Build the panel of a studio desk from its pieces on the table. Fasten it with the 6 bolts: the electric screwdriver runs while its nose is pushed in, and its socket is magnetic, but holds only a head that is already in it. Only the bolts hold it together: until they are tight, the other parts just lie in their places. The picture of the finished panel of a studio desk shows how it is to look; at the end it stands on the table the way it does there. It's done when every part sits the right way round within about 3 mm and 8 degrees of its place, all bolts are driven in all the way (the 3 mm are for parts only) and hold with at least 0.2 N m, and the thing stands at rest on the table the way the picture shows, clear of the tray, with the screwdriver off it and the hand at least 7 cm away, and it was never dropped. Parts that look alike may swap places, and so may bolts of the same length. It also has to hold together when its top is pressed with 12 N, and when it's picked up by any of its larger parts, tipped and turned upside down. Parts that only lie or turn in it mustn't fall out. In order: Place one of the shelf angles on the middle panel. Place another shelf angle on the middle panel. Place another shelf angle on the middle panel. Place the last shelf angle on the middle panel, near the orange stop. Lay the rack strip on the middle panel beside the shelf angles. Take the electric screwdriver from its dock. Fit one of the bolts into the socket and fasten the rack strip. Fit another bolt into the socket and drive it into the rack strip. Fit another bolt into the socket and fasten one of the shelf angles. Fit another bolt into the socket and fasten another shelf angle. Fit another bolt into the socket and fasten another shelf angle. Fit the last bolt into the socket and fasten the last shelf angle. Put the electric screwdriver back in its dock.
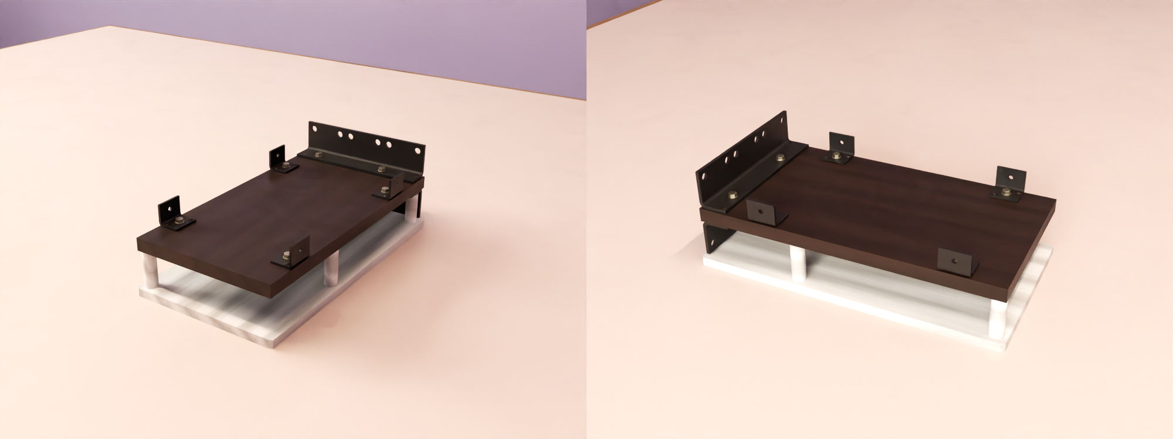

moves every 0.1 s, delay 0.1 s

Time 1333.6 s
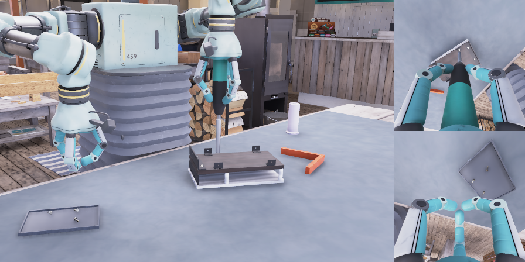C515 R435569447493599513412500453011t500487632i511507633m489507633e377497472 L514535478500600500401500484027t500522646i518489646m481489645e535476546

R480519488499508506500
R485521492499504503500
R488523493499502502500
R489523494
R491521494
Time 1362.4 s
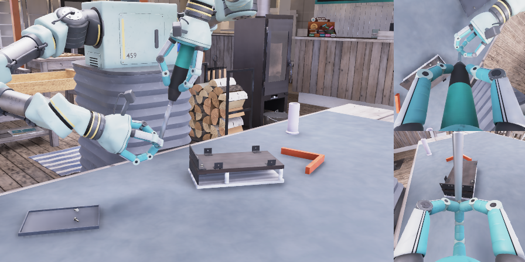C515 R478565474582540541514555417000t500492633i507504633m493504633e367527481 L489527474471596498406471484027t500522646i518490646m481490646e530478542

L500498502
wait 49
L500500502
L500501502
L500501502500499500500
L500500502501495500500
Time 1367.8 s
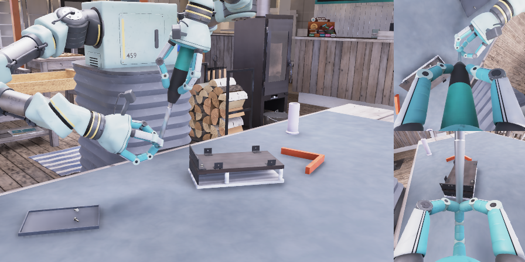C515 R478565474582540541514555417000t500492633i507504633m493504633e367527481 L489528474471596498406471484027t500522646i518490646m481490646e529478542

L500499502504489500500i470519479
L500498502505483500500t499474487
L499498502506480500500
L499498503506478500500e496506498
Re502500498 L500498503507478501500t499474486m530520477
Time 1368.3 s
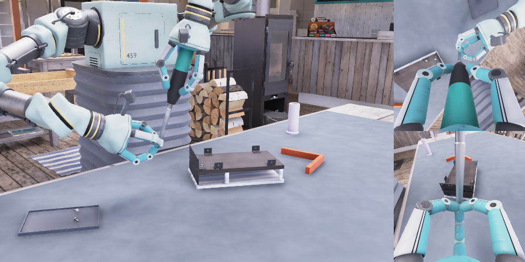C515 R478565474582540541514555417000t500492633i507504633m493504633e367527481 L488529474472596498411473463027t500522646i518490646m481490646e529479542

L500499502507478501500t499474486
L500497502506478501500t499474486
L500498502506478500500t499474486
L500499503506478500500t499474486
L500498502507478501500t499474486
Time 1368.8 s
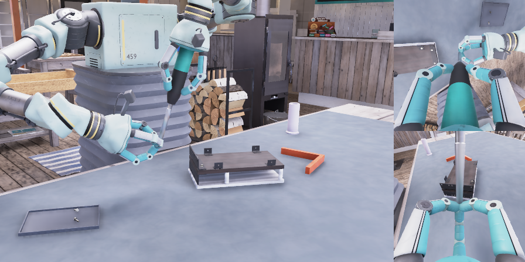C515 R478565474582540541514555417000t500492633i507504633m493504633e367526480 L488529474472596498430478432027t500522646i518490646m481490645e529480542

L500498502507478501500t499474486
L500498502506479501500t499474486
L500499503506479500500t499474486
L500499503506479500500t499474486
L500498503507478501500t499474486
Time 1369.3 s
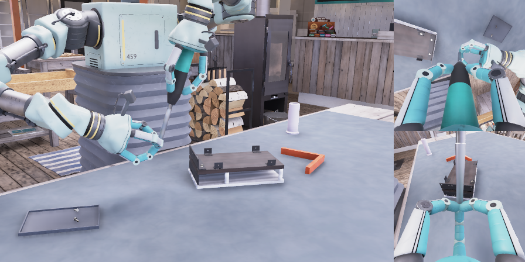C515 R478565474582540541514555417000t500492633i507504633m493504633e367526480 L488529474472596499456486411027t500523646i518490646m481490645e529480541

L499498503507478501500t499474486
L499499503506478501500t499474486
L499499503506479500500t499474486
L500499502506479500500t499474486
L500499502507479501500t499474486
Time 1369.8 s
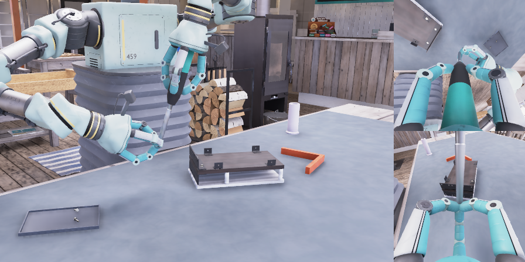C515 R478565474582540541514555417000t500492633i507504633m493504633e367526481 L488529474472596499489496401027t500523646i518490646m481490645e529481541

L500499502506482501500t499474486
L500498502504486501500t499474486
L500498502502492500500
hold
Lt499474486
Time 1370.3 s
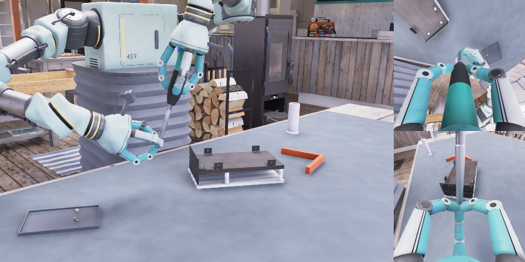C515 R478565474582540541514555417000t500492633i507504633m493504633e367526480 L488529474472596499512503401027t500523646i518490646m481490645e528481541

Lt499474486
Lt499474486
Lt499474486
Lt499474486
Lt499474486
Lt499474486
Lt499474486
R500499502m505497497 Lt499474486
R500500502t500503498i496497497m504497497 Lt499474486
R499501502t500502499i497498498m503498498 Lt499474486
R499503502 Lt499474486
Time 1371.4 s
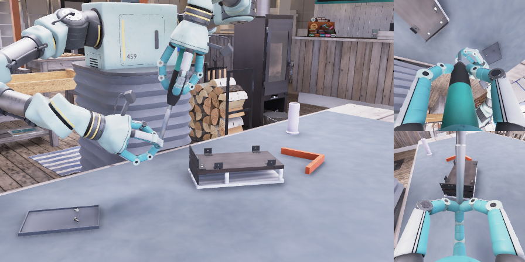C515 R478565474582540541514555417000t500492633i507504633m493504633e367527481 L488529474472596499512503401027t500523646i518490646m481490645e528481541

R498505502i498498498 Lt499474486
R497508502 Lt499474486
R497510502t500501499i498499499m502499499 Lt499474486
R497510501 Lt499474486
hold
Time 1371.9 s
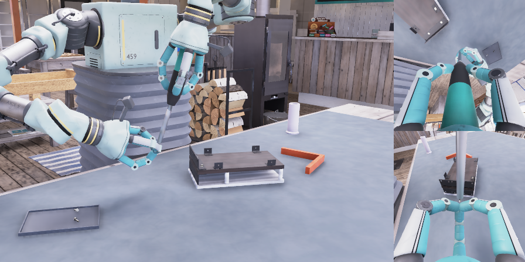C515 R477569474582540541514555417000t500492633i507504633m493504633e367528481 L488529474472596499512503401027t500523646i518490646m481490645e528481541

hold
hold
Ri499499499
hold
hold
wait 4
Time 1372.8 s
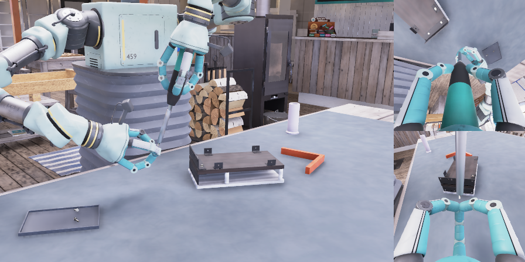C515 R476570474582540541514555417000t500492633i507504633m493504633e367529481 L488529474472596499512503401027t500523646i518490646m481490645e528481541

hold
hold
hold
hold
Lm529520477
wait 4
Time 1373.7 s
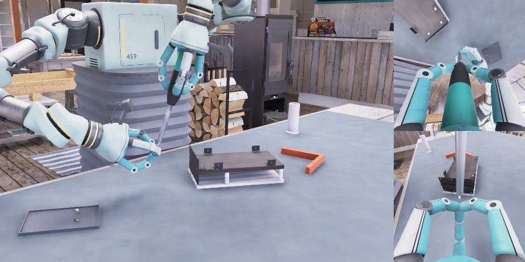C515 R476570474582540541514555417000t500492633i507504633m493504633e367529481 L488529474472596499512503401027t500523646i518490646m481490645e528481541

hold
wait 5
Lt499474486
Lt499474486
Lt499474486
Lt499474486
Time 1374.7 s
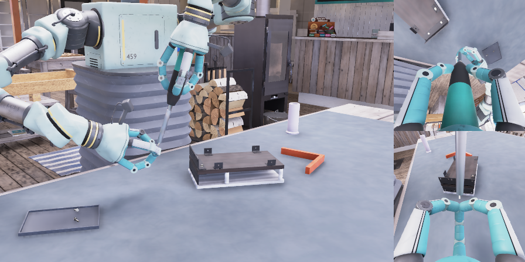C515 R476570474582540541514555417000t500492633i507504633m493504633e367529481 L488529474472596499512503401027t500523646i518490646m481490645e528481541

Lt499474486
Lt499474486
Lt499474486
Lt499474486
Lt499474486
Lt499474486
Lt499474486
Lt499474486
Lt499474486
Lt499474486
Lt499474486
Lt499474486
Lt499474486
Lt499474486
Lt499474486
Lt499474486
Lt499474486
Lt499474486
Lt499474486
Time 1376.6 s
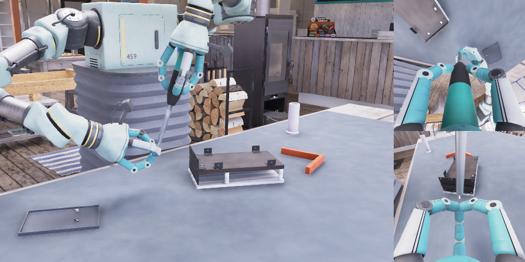C515 R476570474582540541514555417000t500492633i507504633m493504633e367529481 L488529474472596499512503401027t500523646i518490646m481490645e528481541

Lt499474486
Lt499474486
Lt499474486
Lt499474486
Lt499474486
Lt499474486
Lt499474486
Lt499474486
Lt499474486
Lt499474486
Lt499474486
Lt499474486
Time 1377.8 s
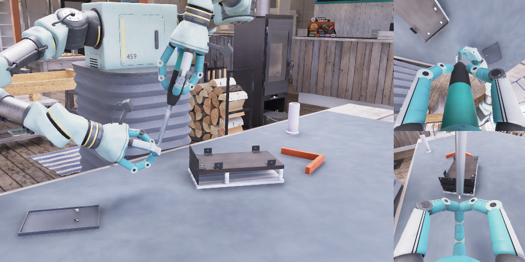C515 R476570474582540541514555417000t500492633i507504633m493504633e367529481 L488529474472596499512503401027t500523646i518490646m481490645e528481541

Lt499474486
Lt499474486
Lt499474486
Lt499474486
Lt499474486
Lt499474486
Lt499474486
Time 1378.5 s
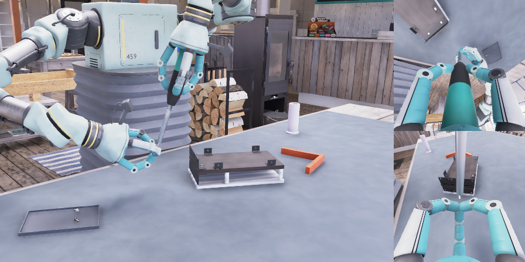C515 R476570474582540541514555417000t500492633i507504633m493504633e367529481 L488529474472596499512503401027t500523646i518490646m481490645e528481541

Lt499474486
Lt499474486
Lt499474486
Lt499474486
Lt499474486
Lt499474486
Lt499474486
Lt499474486
Lt499474486
Lt499474486
Lt499474486
Lt499474486
Lt499474486
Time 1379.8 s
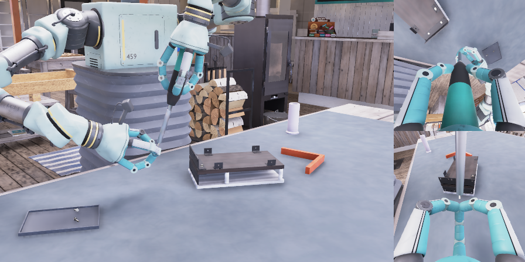C515 R476570474582540541514555417000t500492633i507504633m493504633e367529481 L488529474472596499512503401027t500523646i518490646m481490645e528481541

Lt499474486
Lt499474486
Lt499474486
Lt499474486
Lt499474486
Lt499474486
Lt499474486
Lt499474486
Lt499474486
Lt499474486
Lt499474486
Lt499474486
Lt499474486
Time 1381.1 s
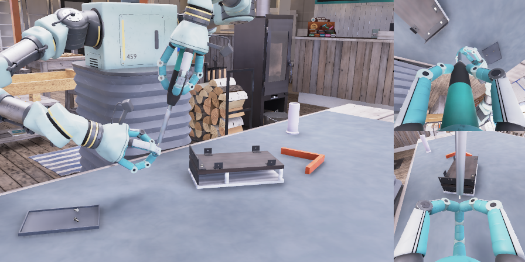C515 R476570474582540541514555417000t500492633i507504633m493504633e367529481 L488529474472596499512503401027t500523646i518490646m481490645e528481541

Lt499474486
Lt499474486
Lt499474486
Lt499474486
Lt499474486
Lt499474486i471519479
Lt499474486
Lt499474486
Lt499474486
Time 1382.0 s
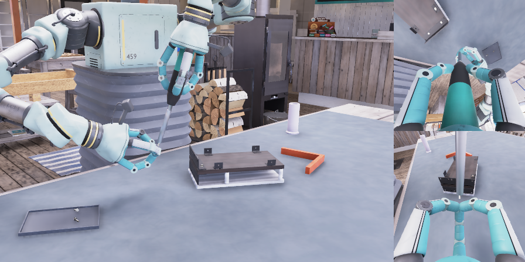C515 R476570474582540541514555417000t500492633i507504633m493504633e367529481 L488529474472596499512503401027t500523646i518490646m481490645e528481541

Lt499474486
L501498505500500499500t499474486
L504497510500500497500t499474486
L510497518500500494500t499474486
L516496528500500490500t499474486
R504498502501501502500 L522497537501500486500t499474486
R509497503503503505500 L526497543501500484500t499473486e526486519
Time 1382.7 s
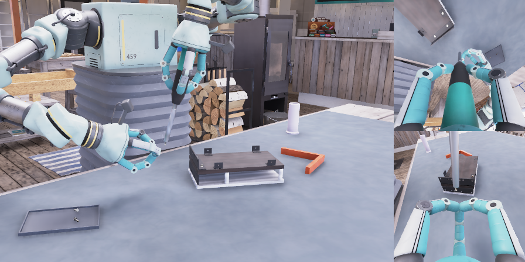C515 R476570474582540541514555417000t500492633i507504633m493504633e367529481 L491529479478598499512502401027t500523646i518490646m481490645e533479544

R517496504506505510500 L528499544501500485500t499473486
R524494504508507513500 L526502539501500487500t499474486
R528494504509508516500m501499499 L524507533501500491500t499474486
R529494502510510517500t500500499i500500499m500500499 L522513527t499474486i471518479
R529494502510511517500t500497500i502501500m498501500 L518517521501500498500t499473486
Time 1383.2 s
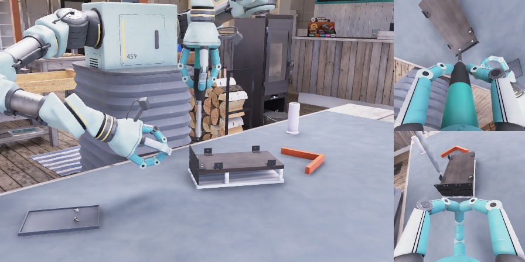C515 R484569475578549539499563422000t500492633i507504633m493504633e374525478 L503530496499600500512500401027t500523646i518490646m481490645e545474553

R530493503510511517500 L512519514t499473486
R530493505509512517500t500497500i503502500m498501500 L506518508t499473486
R530493505509512517500i502501500m498501500 L502515504t499474486
R530494505508513516500t500498500i502501500m498501500 L501510502t499474486
R530494504508513516500 Lt499473486
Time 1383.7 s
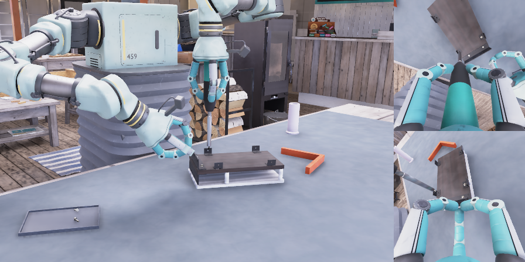C515 R497567475570563535469570436006t500489632i510506633m491505633e388518472 L509539502501600501512501401027t500523646i518490646m481490645e551478557

R531494504508514516500t500498500i501501500m498501500 L500500502t499473486
R532493503508514516500t500499500e546478495 Lt499473486
R532496504507514515500t500499500i501501500 Lt499474486
R532501506506513513500 Lt499474486
R530509508504511510500i501500500 Lt499473486
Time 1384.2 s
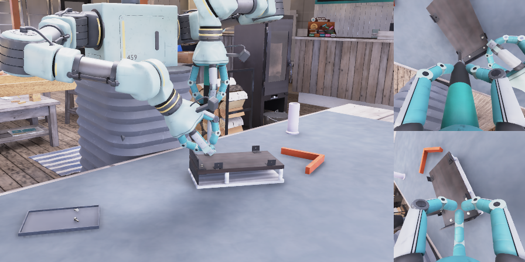C515 R511566476560574530441566454010t500487633i511507633m489507633e407509469 L509541502501600501512501401027t500523646i518490646m481490645e551480557

R526518509502507507500 Lt499473486m530520478
R519523509 Lt499473486
R513523509 Lt499474486
R508519507 Lt499474486
R504513504 Lt499473486
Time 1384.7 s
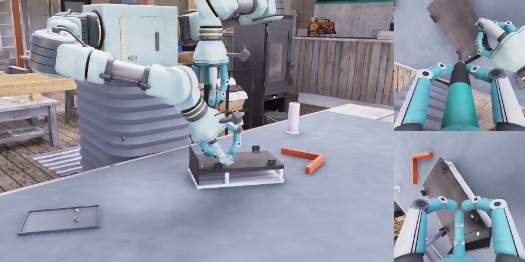C515 R522574479554579528430561463011t500486633i512507633m488507633e421510471 L509541502501600501512501401027t500523646i518490646m481490646e551480557

R501508502 Lt499473486
R499506501 Lt499473486
R499504501 Lt499474486
Rm500502500 Lt499474486
Lt499473486
